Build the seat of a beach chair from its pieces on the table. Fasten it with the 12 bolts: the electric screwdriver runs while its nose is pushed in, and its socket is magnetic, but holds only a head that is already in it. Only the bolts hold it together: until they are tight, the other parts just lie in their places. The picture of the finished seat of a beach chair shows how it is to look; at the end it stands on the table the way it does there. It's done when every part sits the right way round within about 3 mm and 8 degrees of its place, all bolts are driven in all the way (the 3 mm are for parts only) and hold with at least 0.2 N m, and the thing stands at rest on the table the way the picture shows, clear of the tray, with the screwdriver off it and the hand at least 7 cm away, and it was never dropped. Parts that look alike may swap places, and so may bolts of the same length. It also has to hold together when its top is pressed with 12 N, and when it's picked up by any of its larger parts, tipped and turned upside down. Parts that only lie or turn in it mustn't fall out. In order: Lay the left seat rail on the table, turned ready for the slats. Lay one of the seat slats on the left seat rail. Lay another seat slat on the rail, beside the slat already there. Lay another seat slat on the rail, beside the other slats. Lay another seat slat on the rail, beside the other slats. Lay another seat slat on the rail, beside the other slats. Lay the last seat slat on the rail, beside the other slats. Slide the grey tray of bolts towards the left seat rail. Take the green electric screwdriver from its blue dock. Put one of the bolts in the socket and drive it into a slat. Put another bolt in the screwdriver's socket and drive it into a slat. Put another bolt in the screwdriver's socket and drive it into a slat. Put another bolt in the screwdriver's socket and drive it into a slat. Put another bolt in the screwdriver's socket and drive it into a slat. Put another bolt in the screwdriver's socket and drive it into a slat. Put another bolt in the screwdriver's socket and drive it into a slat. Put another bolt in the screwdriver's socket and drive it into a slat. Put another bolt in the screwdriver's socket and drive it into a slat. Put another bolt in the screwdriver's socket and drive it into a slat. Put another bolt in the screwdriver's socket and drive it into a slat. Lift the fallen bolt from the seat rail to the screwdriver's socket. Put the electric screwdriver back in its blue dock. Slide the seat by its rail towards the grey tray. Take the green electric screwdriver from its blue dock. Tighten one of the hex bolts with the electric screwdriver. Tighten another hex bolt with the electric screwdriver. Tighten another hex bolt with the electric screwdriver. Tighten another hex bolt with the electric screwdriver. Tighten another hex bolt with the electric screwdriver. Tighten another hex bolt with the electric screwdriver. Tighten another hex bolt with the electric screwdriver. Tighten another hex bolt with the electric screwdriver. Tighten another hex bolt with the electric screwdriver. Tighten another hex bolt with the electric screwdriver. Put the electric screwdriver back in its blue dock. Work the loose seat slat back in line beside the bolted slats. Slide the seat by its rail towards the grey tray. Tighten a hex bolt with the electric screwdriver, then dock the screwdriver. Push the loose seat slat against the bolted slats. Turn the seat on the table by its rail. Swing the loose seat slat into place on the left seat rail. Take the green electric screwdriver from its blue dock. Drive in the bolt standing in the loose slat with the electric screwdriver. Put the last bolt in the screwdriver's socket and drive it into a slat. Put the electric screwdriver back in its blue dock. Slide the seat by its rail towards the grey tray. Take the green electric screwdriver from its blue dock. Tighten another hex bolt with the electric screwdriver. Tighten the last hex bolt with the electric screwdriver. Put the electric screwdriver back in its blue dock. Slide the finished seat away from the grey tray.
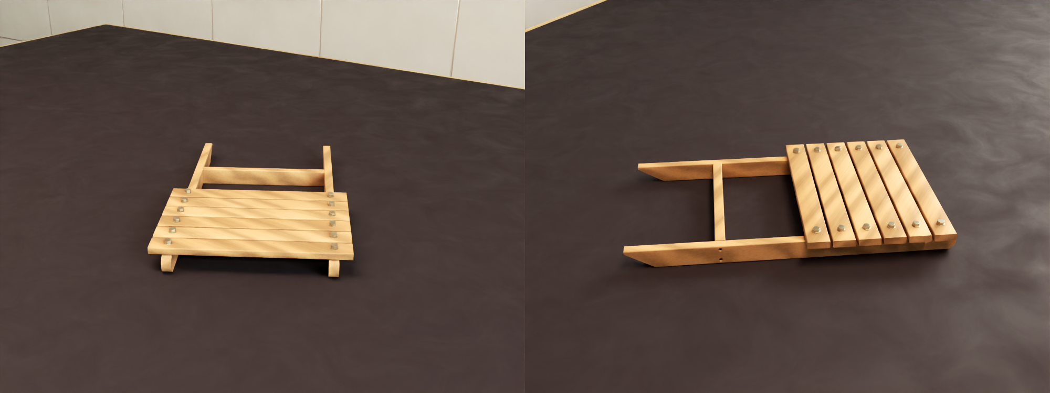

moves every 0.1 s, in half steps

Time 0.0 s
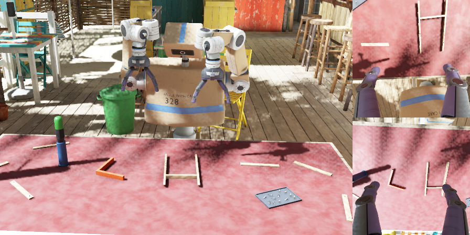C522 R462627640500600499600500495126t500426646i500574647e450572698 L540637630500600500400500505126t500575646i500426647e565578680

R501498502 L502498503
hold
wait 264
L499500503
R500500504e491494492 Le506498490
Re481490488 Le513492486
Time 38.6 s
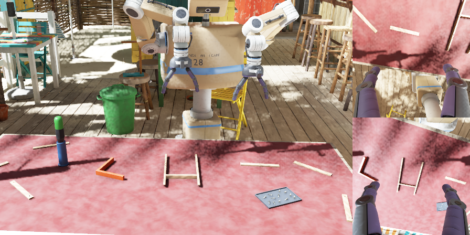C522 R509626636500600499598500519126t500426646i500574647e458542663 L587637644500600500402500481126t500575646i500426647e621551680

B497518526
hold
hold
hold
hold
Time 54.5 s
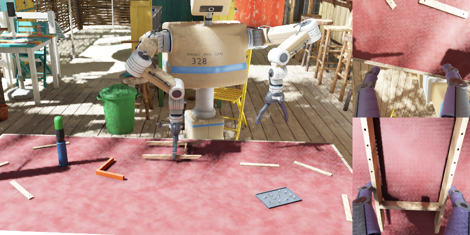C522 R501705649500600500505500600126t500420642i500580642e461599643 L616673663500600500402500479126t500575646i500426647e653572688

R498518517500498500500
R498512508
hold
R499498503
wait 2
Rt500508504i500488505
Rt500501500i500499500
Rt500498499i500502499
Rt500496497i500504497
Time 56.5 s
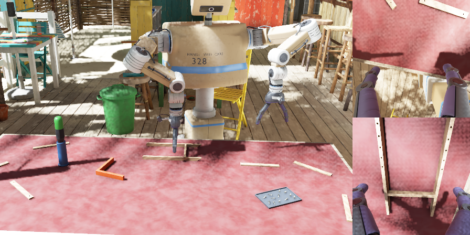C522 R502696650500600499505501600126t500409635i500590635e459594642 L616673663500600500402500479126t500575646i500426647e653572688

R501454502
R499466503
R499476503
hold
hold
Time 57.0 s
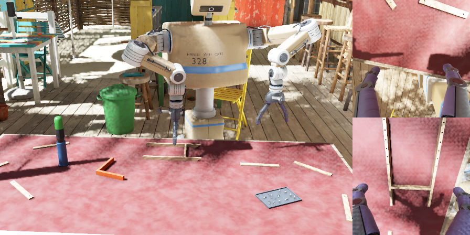C522 R502688650500600499505501600126t500409635i500590635e458588643 L616674663500600500402500479126t500575646i500426647e653572688

hold
hold
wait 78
B501503502
B505512510
B510525522
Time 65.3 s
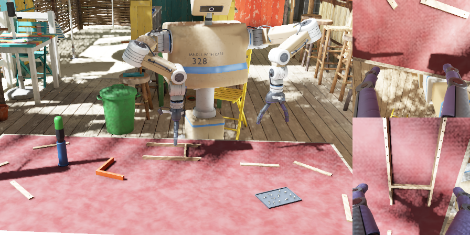C522 R502688650500600500505500600126t500409635i500590635e461588641 L617673664500600500402500478126t500575646i500426647e655572689

B515539534
B518550543
B520556548
B521557549
B520555548
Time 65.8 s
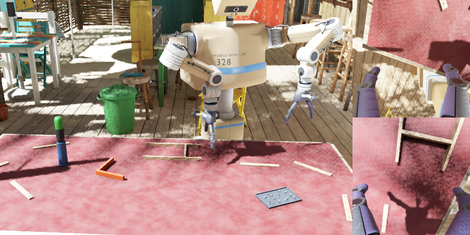C522 R545688643500600500489500599126t500409635i500590635e503588628 L656674674500600500407500463126t500575646i500426647e688572704

B518548542
B514536531
B509523520
hold
hold
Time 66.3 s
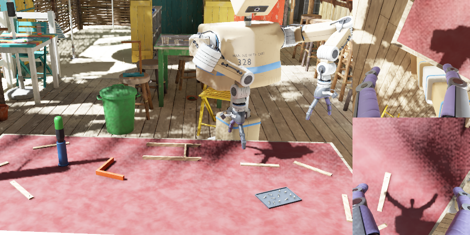C522 R571688641500600500479500598126t500409635i500590635e530588622 L678674683500600500411500454126t500575646i500426647e707572716

hold
hold
hold
hold
hold
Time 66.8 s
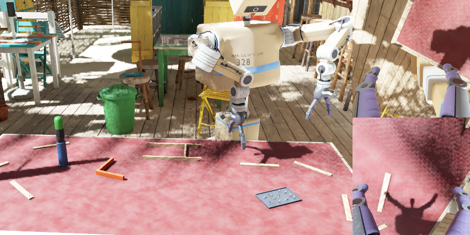C522 R571688641500600500479500598126t500409635i500590635e531588623 L678674683500600500411500454126t500575646i500426647e707572716

hold
hold
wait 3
Rt500501501i500499501
Rt500506504i500495504
Rt500511508i500489508
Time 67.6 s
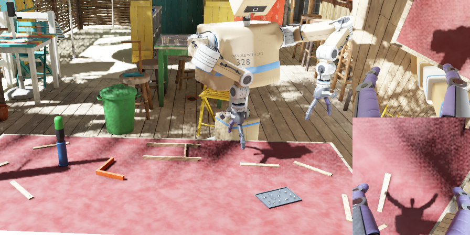C522 R570688641500600500479500598126t500410636i500589636e530588623 L678674683500600500411500454126t500575646i500426647e707572716

Rt500514510i500486510
Rt500512507i500488508
Rt500507504
hold
hold
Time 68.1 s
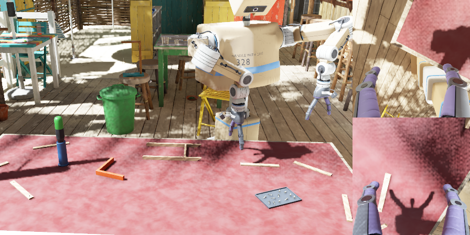C522 R570688641500600500479500598126t500425646i500575646e530588623 L678673683500600500411500454126t500575646i500426647e707572716

Ri500499500
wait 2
Rt500503500i500496500 Lt500497500i500504500
R511494491500502500500t500512500i500488500 L482496497t500495500i500505500
R529492479500506500500i500488500 L461496488500498500500t500497501i500502501
R550488462500514500500t500510500i500489500 L458496487499488505500t500492502i500512503
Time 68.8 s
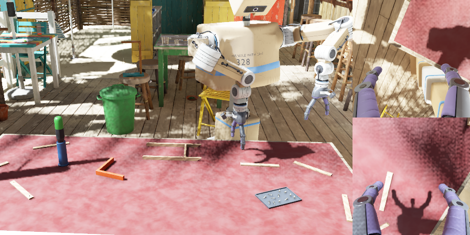C522 R573688639500600500481500598112t500435647i500564647e532588623 L674673682500600500411500454124t500570646i500430647e705572714

R567484452500520500500t500507500i500489500 L470496492495474512500t500485503i500523504
R574484448499524498500t500506500i500489500 L477496497491456521500t500481503i500531504
R577492446497526499500t500505500i500489500 L475496496490440531500t500482502i500528501
R570512450497524499500t500506500i500489499 L472496495494428538500t500487500i500519499
R563534457499520498500t500507499i500489494 L474498494500422544500t500489498i500514497
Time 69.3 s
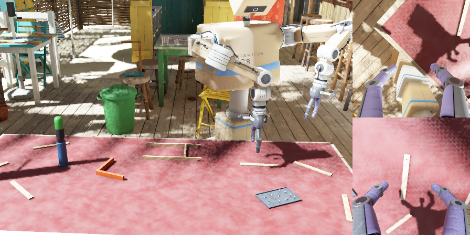C522 R591687625500600500501500600087t500445647i500548647e546589625 L666673679481598491440481422067t500548650i500464651e712578721

R540550470499514498500t500508500i500488490 L475498493505422548500t500502496i500491496e542544564
R517554486497508499500t500508499i500487485e536538514 L476498495507424552500t500499497i500490497
R503548498t500508497i500489489 L475498496512426553500
R502532499t500508493i500489493 L476498495518428554500t500499499i500501499
R497522502t500508490i500490498 L479502496524432558500t500496500
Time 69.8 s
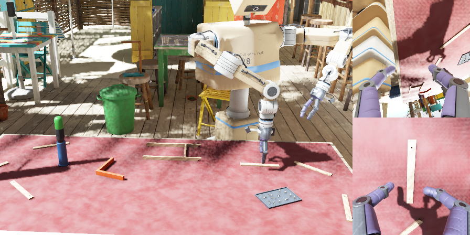C522 R597699621499600500509500600055t500458643i500529631e554598628 L659673677451584476513480403069t500544646i500459647e720589737

R498506501t500512487i500494499 L479498496526434561500t500492500i500505500
Rt500511490i500495500 L479498496529440562500t500489500i500505500
Rt500508494i500497500 L479498496534444563500t500493500i500508500
Rt500506498 L478500494538450566500t500499500i500503500
Rt500505500 L476502495542454568500t500493499i500512498
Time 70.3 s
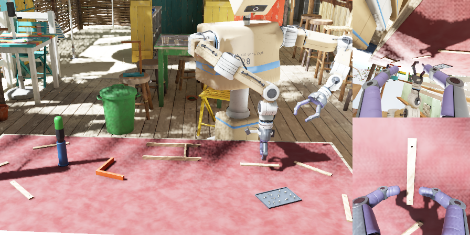C522 R598700621500600499508501600033t500472630i500521631e554598628 L654672675427558464560529426051t500534646i500467647e722602748

Rt500505500 L474502494545458569500t500485497i500520495
Ri500498499 L473500493545464569500t500478494i500530490
Rt500505498i500494497 L470500492548470571500t500478493i500528489
Rt500507497i500490495 L470500492551474572500t500506503i500490504
Rt500507497i500490495 L467500491550480570500t500513505
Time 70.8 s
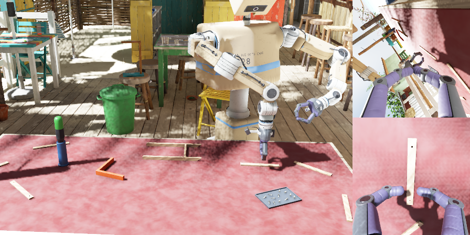C522 R598700621500600499508501600019t500480628i500516628e554598628 L647672672413524457539587469001t500512641i500495639e718618750

Rt500499502i500504503 L468500493547486565500
Ri500508504 L473500493537492552500e472554488
L477498492527496538500
L484498496516498523500
hold
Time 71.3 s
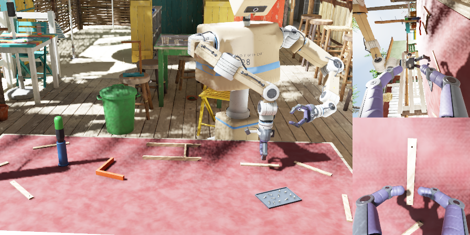C522 R598700621500600499508501600024t500479630i500520630e554599628 L641671670411500454500600500036t500527646i500475647e712630748

hold
hold
hold
hold
hold
L497496502
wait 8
R494504501
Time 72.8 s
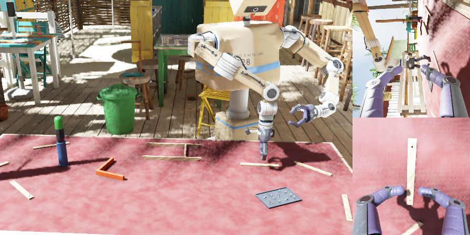C522 R598700621500600499508501600025t500479630i500520630e554599628 L641671670411500454500600500036t500527646i500474647e712630749

R488522500
R484536500
R487536501
R493526500
R497512502
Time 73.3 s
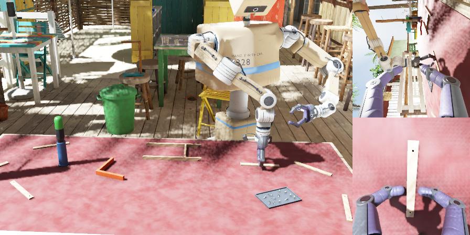C522 R595708621500600499509501600025t500479630i500520630e553604629 L641671670411500454500600500036t500527646i500474647e712630749

hold
hold
hold
hold
R498502501
R498506501
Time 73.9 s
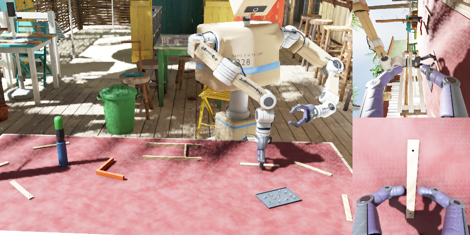C522 R595709621500600499509501600025t500479630i500520630e554604629 L641671670411500454500600500036t500527646i500474647e712630749

R498508504
R497506502
R498506501
R498506501
hold
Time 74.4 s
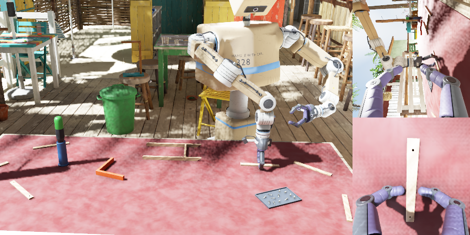C522 R595711621500600499509501600025t500479630i500520630e554606630 L641671670411500454500600500036t500527646i500474647e712630749

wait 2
Ri500500501
Rt500502500
Rt500506500i500496500
Rt500505500
Ri500496500
Rt500502501i500496501
Ri500496501
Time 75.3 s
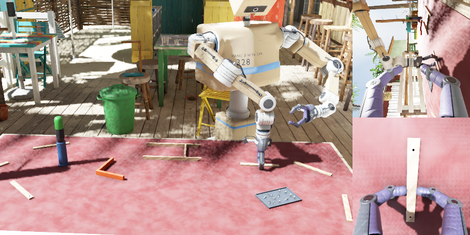C522 R596711621500600499508501600016t500484630i500516630e554606630 L641671670411500454500600500036t500527646i500474647e712630749

Rt500498500i500500501
Rt500503497i500493496
Rt500508495i500486492
Rt500511493i500483489
Ri500484491
Rt500512494i500482490
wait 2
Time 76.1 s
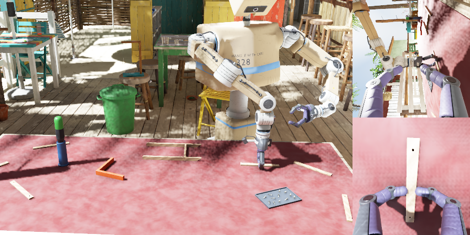C522 R596711621500600499508501600013t500485629i500515629e554606630 L641671670411500454500600500036t500527646i500474647e712630749

R497494502t500511494 L495498499
R497476502 L474496487
R498452501500502500500 L452496477
R499432503500516500500 L438496473
R499424505500532500500 L438498473
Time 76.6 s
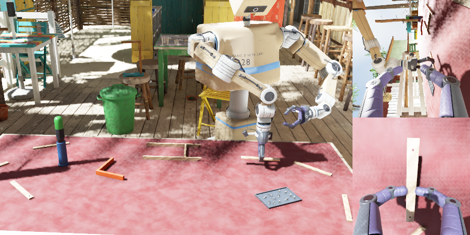C522 R596701621500600499516501599013t500485629i500514630e552601628 L632671666411499454499600500036t500527646i500474647e709633745

R504418514502550499500 L449498479
R510412525502566499500 L461498485
R518416538501574502500e510456501 L478498494
R525424550501576502500e528444509 Le495500491
R531438561501572502500e538444517
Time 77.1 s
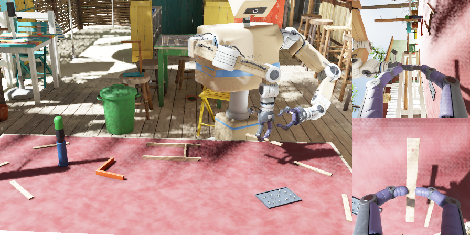C522 R600680630500600498569501572013t500485629i500514630e551590627 L625671663411500454500600500036t500527646i500474647e706637741

R536444567502566499500e544448521 L496494498e492492491
R529466566503550501500e543468522 L482502492
R529470557503534501500 L467496482
R520484546501516502500 L454502480
R515486533 L453498479
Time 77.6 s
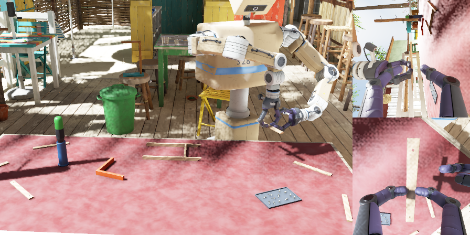C522 R607673643500600499589501546013t500485629i500514630e561581632 L619672660411499454499600500036t500527646i500474647e702637737

R508490521 L460496484
R501496509502500499500 L471496489
L485496495
hold
hold
hold
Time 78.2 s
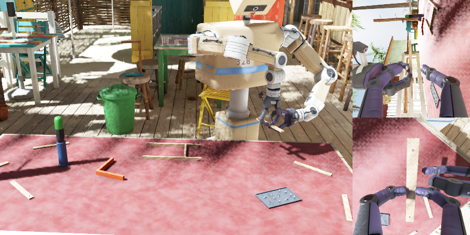C522 R609672646500600500589500546013t500485629i500514630e562581632 L614671657411500454500600500036t500527646i500474647e699639734

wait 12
L496498500
L484498493
L470498485
L464498482
L466498485
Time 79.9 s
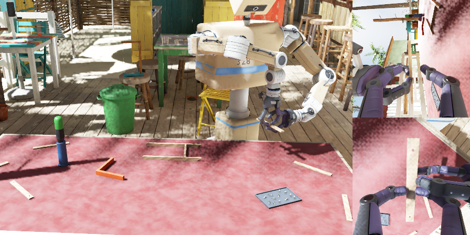C522 R609672646500600500589500546013t500485629i500514630e562581632 L609672654411500454500600500036t500527646i500474647e696640731

Ri500482489 L477498492
hold
hold
Lt500498500i500502500
Lt500495500i500505500
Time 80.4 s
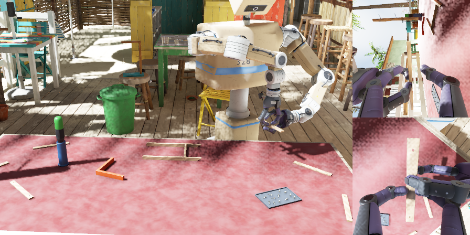C522 R609672646500600500589500546013t500485629i500514630e562581632 L606672653411500454500600500035t500526646i500475647e694641729

Lt500495500
Lt500495500i500505500
Lt500495500i500505500
Lt500496499i500506499
Lt500489496i500517494
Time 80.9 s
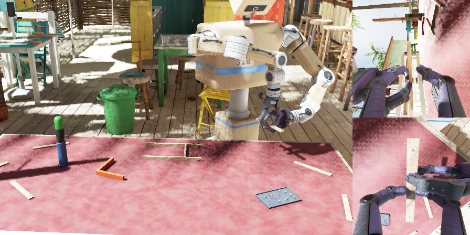C522 R609672646500600500589500546013t500485629i500514630e562581632 L606672653411500454500600500018t500518646i500483646e694641729

Lt500482493i500525489
Lt500486495i500519492
Lt500490496i500516493
Lt500485492i500523487
hold
Lt500483492i500525486
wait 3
Rt500507496i500487493
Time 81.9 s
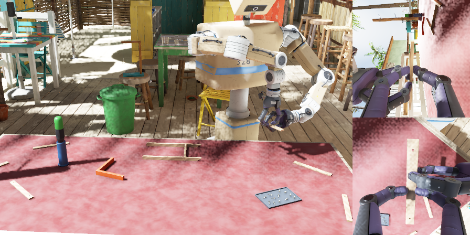C522 R609673646500600500589500546013t500485629i500514630e562581632 L606672653411500454500600500000t500509643i500492644e694641729

Rt500502499i500497499
R498498504t500498500i500501500
Rt500496500i500504500
Rt500493500i500507500 L498496501
Ri500507500
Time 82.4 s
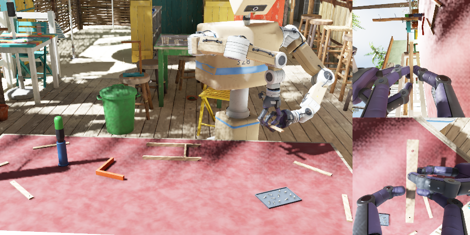C522 R609673646500600500589500546019t500481630i500517630e562581632 L606672653411500454500600500000t500509643i500492644e694641729

R497498502i500504500
hold
hold
Rt500500501
R498492501
R497470502e500464507
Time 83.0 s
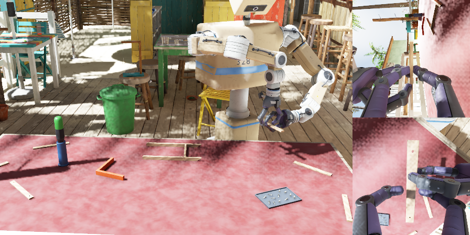C522 R608672646500600500589500546027t500478630i500521630e562581632 L606672653411500454500600500000t500509643i500492644e694641729

R488448500
R471428489
R449428476
R429450465e426462480
R420472461e422464485
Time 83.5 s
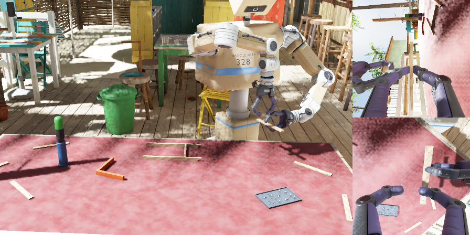C522 R597657640501600499589500546027t500478630i500521630e551568630 L606672653411500454500600500000t500509643i500492644e694641729

R423482463e428468491
R437486472
R453490479
R468494489
R484496496 Lt500483491
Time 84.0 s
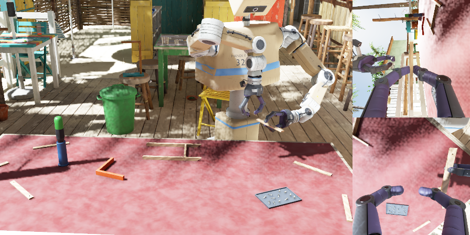C522 R584655634500600500589500546027t500478630i500521630e535564628 L606672653411500454500600500000t500509643i500492644e694641729

hold
hold
hold
hold
B500499498
B498493491
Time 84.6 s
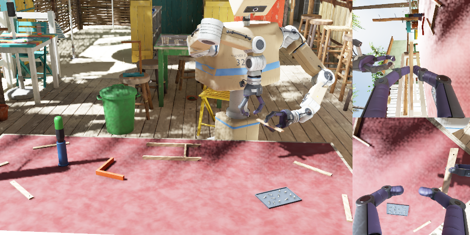C522 R584655634500600500589500546027t500478630i500521630e535564628 L606672653411500454500600500000t500509643i500492644e694641729

B496485480
B493477468
B490470456
B487462446
B485456438
